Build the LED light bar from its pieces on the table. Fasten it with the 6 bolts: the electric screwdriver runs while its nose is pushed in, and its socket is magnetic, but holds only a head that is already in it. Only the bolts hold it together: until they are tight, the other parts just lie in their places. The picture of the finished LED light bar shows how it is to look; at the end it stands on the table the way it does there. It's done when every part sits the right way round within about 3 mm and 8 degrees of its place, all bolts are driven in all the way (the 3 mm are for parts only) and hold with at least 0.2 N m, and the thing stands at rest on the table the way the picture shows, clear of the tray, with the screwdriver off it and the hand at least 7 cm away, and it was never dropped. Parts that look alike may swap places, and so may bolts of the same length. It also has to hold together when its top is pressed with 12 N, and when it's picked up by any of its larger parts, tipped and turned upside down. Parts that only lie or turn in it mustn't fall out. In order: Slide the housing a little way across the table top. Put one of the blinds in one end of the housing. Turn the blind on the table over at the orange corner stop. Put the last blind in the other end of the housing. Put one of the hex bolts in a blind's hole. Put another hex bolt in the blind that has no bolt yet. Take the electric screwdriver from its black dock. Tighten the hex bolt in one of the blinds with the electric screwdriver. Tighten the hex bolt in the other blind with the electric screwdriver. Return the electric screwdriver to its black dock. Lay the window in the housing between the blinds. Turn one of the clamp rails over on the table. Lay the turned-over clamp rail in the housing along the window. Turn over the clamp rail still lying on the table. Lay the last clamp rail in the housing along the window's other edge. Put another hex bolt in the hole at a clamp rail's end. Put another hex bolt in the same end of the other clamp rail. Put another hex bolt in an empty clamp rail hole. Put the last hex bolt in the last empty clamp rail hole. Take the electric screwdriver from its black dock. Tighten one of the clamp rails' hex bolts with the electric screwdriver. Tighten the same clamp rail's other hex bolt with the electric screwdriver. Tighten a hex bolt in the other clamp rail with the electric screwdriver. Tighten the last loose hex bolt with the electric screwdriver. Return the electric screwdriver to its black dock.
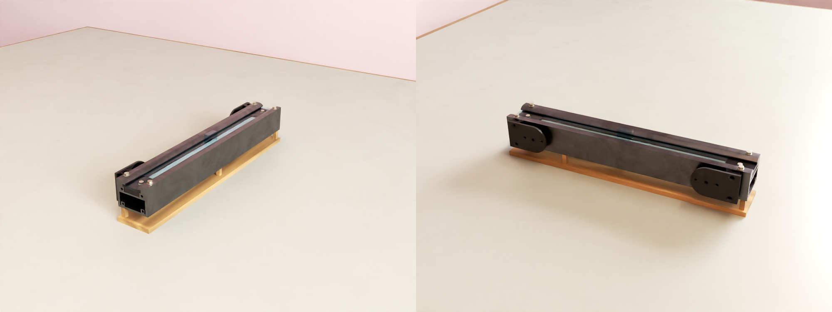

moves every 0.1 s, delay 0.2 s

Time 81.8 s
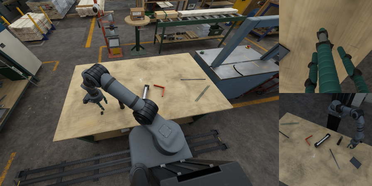C556 R413693346500600500598500480065e449577327

R497512495
hold
hold
hold
hold
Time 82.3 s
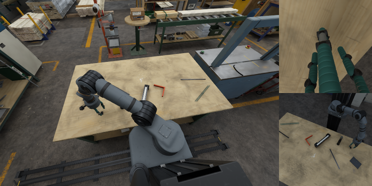C556 R409698338500600500598500480064e444580322

hold
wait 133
R500500499500500500488
R500499496500502500500
R499500493500504500475
R499503492500505500500
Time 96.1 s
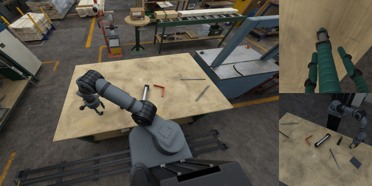C556 R409698338500600499598500480064e445580322

R500509493500505500491
R500517496
R499522499
R499519500
R500513500
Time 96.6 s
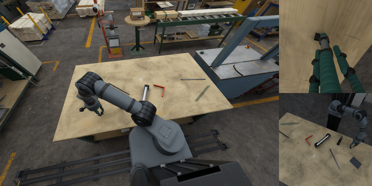C556 R409702334500600499596500473039e443582320

R500509500
R500507501
R499506501
R500506501
hold
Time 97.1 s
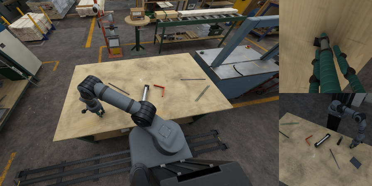C556 R408709334500600499596499473039e441588321

hold
hold
R500500500500500500486
hold
hold
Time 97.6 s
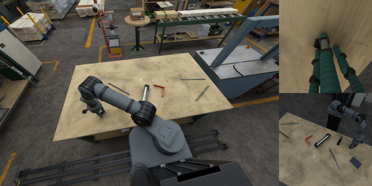C556 R408711335500600499596500473038e440589321

hold
hold
R500500500500500500497
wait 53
R500498500
R500490499
R500479499
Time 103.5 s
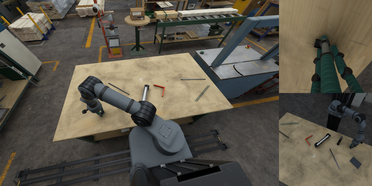C556 R408711335500600499596500473026e441589321

R502465500
R506456502500500499500
R513452504
R518452506
R521452508
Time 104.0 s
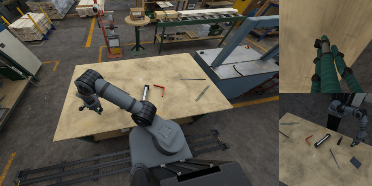C556 R410694335500600500596500473026e445578320

R522452509
R523452509
R523453508
R523452509
R524454509
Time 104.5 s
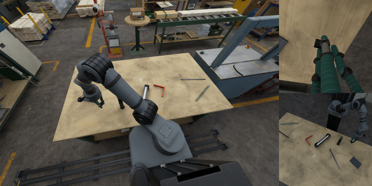C556 R421667339499600500596500473026e461557319

R529459511499498497500
R535465513498495495500
R542474515497493493500
R547484517496491491500
R550493518495489490500
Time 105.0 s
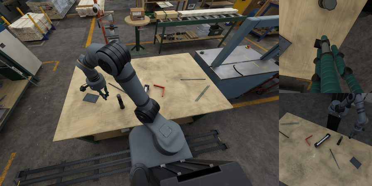C556 R435646344502600499597498477026e478546318

R551497519495488489500
R551499518494488489500
R551500517494488489500
R552500517493488489500
R553500517493488490500
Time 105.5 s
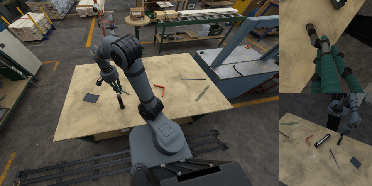C556 R461641353519598493598481498026e488544324

R553500517493488490500
R554499517492489490500
R554499517491489490500
R552500517491489491500
R552500517491489491500
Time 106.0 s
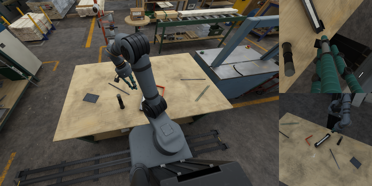C556 R489641363538592487591466523026e495545333

R552500518491489491500
R552500518491490491500
R553501518490490491500
R552501519489490491500
R550501519489490492500
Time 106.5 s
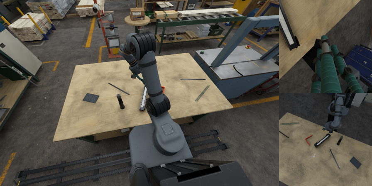C556 R521641373556580480577458549026e503549343

R549504518490491492500
R548509517491493493500
R544519516493494495500
R539528514495495496500
R532537511497497497500
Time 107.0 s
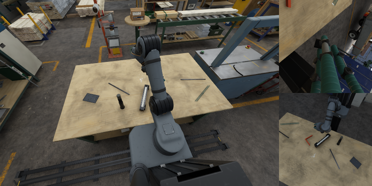C556 R548644383569568475562461568027e510556356

R526543509499498499500
R523546508
R522547507
R522547507
R522547508
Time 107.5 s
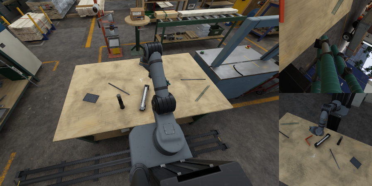C556 R563663388573564475558462572026e517571370

R521545509
R518539508
R513529506
R507518504
R503508502
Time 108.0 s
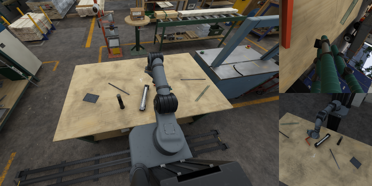C556 R575689392573564475558462572026e524591379

hold
hold
hold
hold
hold
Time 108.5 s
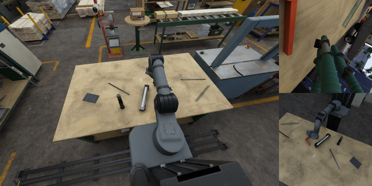C556 R577693393573564476558462572026e526595380

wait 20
R497504501
R494510503
R491516504
R489519504
R488517504
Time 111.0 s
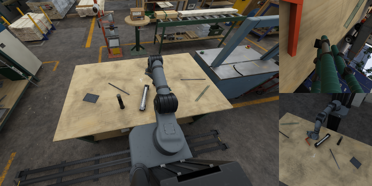C556 R575696394573564476558462572026e525597381

R488512505500500502500
R489507505501500504500
R491503503502500505500
R491502503504499509500
R488502504505499516500
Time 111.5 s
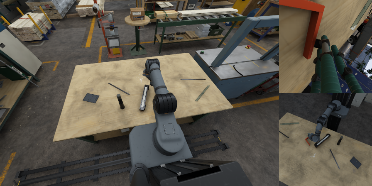C556 R570702396571566475559463572027e522605381

R488503504506500521500
R491504504507500524500
R494504502508500525500
R493504502508500525500
R489503503507500524500
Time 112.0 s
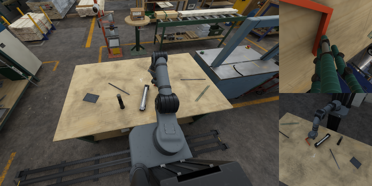C556 R566703397550585483568474569027e531589379

R484503504506501522500
R482502506506501519500
R481502506505500517500
R485505506504500512500
R492510503502500507500
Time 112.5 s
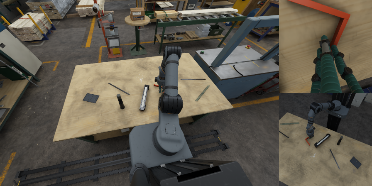C556 R557704400509600497575495566026e547579375

R497512501
R499512500500500502526
R500508500
hold
hold
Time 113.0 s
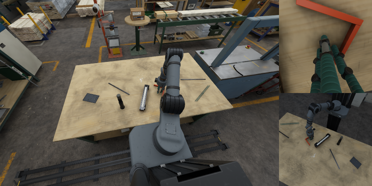C556 R554710401500600499575501566031e551582376

hold
hold
hold
hold
hold
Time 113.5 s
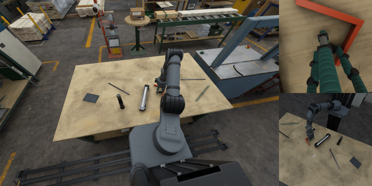C556 R554710401499600499575501566052e551583376

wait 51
R500500500500504499500
R500499500500510499505
R500497500500516500500
R499495500500521500500
R499494499500525500497
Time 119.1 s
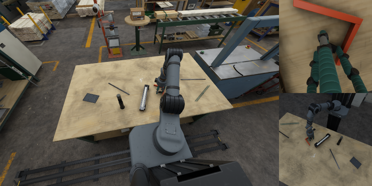C556 R554710401500600499578500563052e551583376

R499495500500525500500
R499495501500525500500
R499495501500525500503
R499494501500525500500
R499494501500525500504
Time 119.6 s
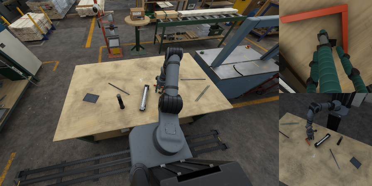C556 R554707401500600499597500525055e550580375

R499494500500525500500
R499495500500525500500
R499495500500525500500
R498495500500525500500
R498494500500525500505
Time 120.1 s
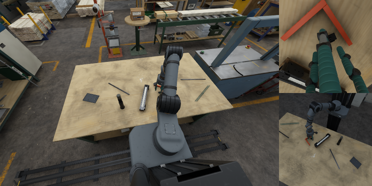C556 R553704401499600499596500472059e549578374

R499494500500524500503
R499494500500525500500
R500495500500525499500
R499495500500524499500
R499494500500524500500
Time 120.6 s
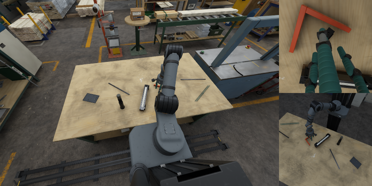C556 R552701401499600500572500431062e547575373

R499495500500521500500
R500497500500515500505
R500499501500509500500
hold
R500500500
